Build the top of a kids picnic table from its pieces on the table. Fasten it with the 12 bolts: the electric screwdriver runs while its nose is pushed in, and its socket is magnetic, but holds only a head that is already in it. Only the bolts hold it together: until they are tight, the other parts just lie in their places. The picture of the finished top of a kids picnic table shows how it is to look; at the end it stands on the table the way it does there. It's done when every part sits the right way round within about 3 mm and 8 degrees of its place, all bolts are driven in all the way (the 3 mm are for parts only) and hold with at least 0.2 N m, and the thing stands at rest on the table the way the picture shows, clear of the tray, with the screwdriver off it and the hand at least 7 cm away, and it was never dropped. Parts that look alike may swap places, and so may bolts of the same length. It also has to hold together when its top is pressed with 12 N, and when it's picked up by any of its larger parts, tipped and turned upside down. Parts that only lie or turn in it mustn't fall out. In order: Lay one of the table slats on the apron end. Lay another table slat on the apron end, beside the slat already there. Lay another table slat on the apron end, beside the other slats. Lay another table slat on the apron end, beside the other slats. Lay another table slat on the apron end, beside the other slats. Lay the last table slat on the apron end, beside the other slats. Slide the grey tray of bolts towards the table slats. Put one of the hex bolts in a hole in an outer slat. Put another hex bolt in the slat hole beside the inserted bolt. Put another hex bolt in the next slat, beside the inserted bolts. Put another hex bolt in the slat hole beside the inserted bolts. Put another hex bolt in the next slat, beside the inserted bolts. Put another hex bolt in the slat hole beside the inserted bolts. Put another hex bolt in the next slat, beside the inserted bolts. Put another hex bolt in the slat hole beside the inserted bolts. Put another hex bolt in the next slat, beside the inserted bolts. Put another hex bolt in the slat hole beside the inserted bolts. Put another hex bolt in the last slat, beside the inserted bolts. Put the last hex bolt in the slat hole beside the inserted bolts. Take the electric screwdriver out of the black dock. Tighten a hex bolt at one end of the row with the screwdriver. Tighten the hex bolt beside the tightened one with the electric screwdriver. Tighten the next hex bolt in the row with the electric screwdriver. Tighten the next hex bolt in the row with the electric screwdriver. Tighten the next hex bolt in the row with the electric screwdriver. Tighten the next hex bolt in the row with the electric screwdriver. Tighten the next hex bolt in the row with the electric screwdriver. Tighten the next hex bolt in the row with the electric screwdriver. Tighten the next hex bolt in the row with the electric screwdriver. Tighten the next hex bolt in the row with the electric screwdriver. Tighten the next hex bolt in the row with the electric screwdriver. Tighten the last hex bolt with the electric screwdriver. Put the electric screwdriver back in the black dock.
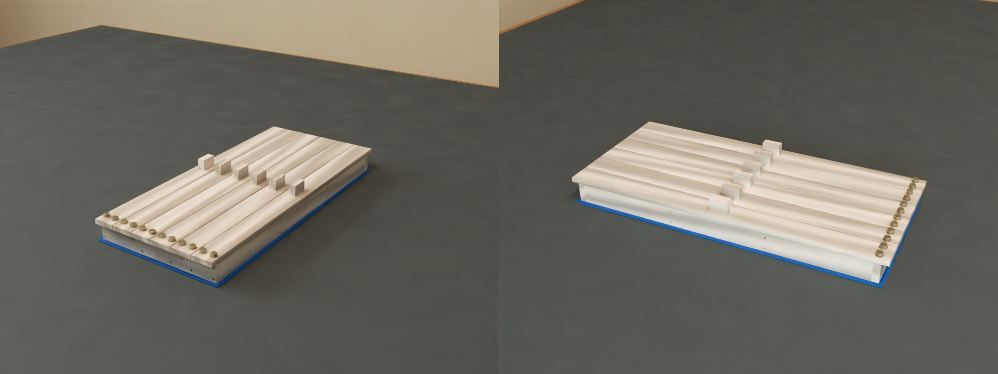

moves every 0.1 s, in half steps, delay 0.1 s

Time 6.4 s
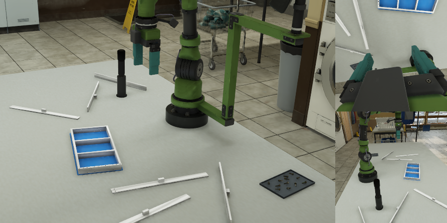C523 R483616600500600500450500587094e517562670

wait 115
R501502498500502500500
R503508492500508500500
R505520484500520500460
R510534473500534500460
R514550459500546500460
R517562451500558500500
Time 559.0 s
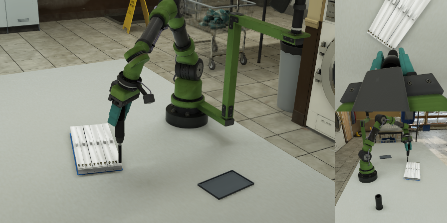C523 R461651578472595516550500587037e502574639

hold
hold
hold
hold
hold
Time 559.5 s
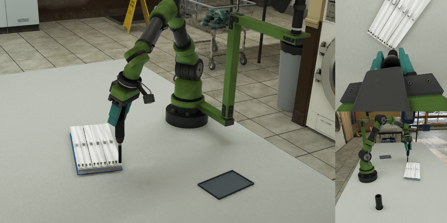C523 R461651578472595516550500587037e502574639

hold
hold
hold
hold
hold
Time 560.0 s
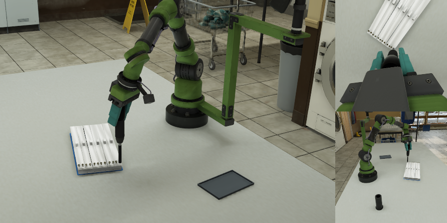C523 R461651578472595516550500587037e502574639

hold
hold
hold
hold
hold
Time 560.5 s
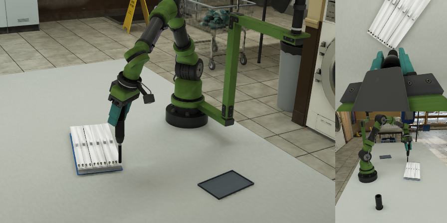C523 R461651578472595516550500587037e502574639

hold
hold
hold
hold
hold
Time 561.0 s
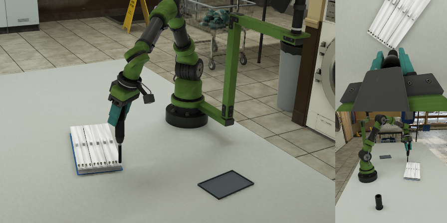C523 R461651578472595516550500587037e502574639

hold
hold
hold
hold
hold
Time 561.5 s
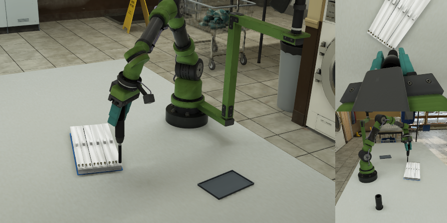C523 R461651578472595516550500587037e502574639

hold
hold
hold
hold
R500504500502494501500
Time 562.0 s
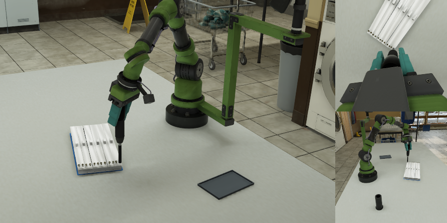C523 R461651578472595516550500587037e502574639

R500498500502488501500
R500492500500490500500
R498490499
R498488499500502500500
R498486499500504500500
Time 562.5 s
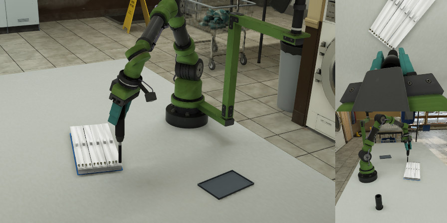C523 R461650578471595514545500589037e502574640

R496488500500506500500
R489492498
R488494497500504500500
R488496497500506500500
R492498497
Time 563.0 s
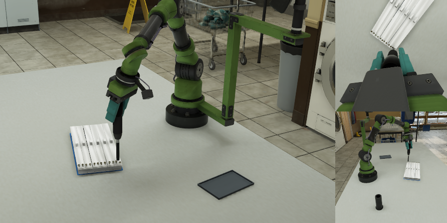C523 R459648577472595516549500587037e501575639

hold
hold
R500498500
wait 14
R500502500
R500504500
R501506503
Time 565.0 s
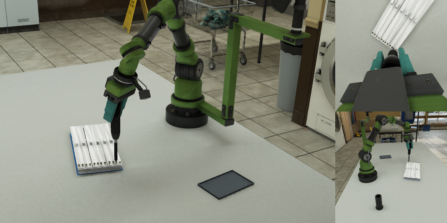C523 R458648577472595516550500587037e501575639

R501504503
R502504501
hold
R500506500
R500508500
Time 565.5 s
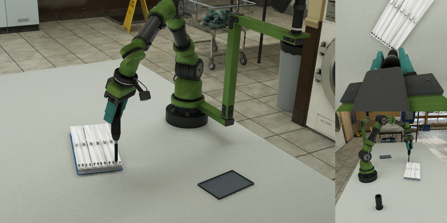C523 R458649577472595516550500587037e501575639

R502508501
R502510501
R502510501
R501510503
hold
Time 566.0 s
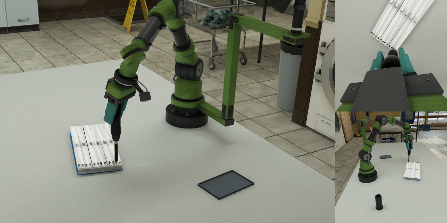C523 R458649577472595516550500587037e501575639

hold
hold
hold
hold
hold
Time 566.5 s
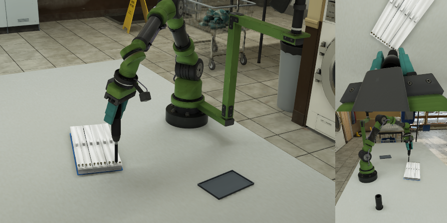C523 R458650577472595515550500587037e501575639

hold
hold
hold
hold
hold
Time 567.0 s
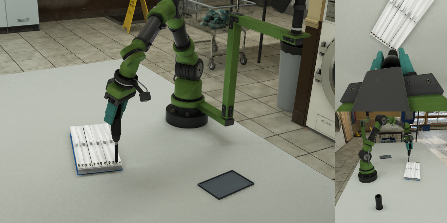C523 R458650577472595515550500587037e501575639

hold
hold
hold
hold
hold
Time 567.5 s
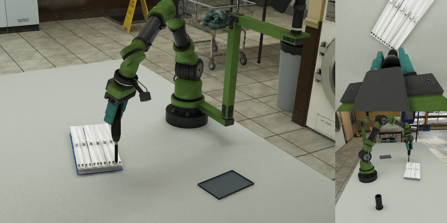C523 R458650577472595515550500587037e501575639

hold
hold
hold
hold
R499508502
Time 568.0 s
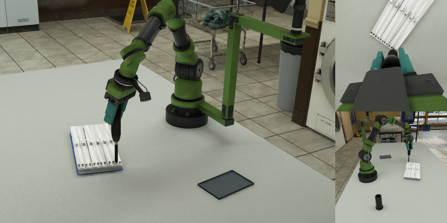C523 R458650577472595515550500587037e501575639

R499510502
hold
hold
hold
R501510503
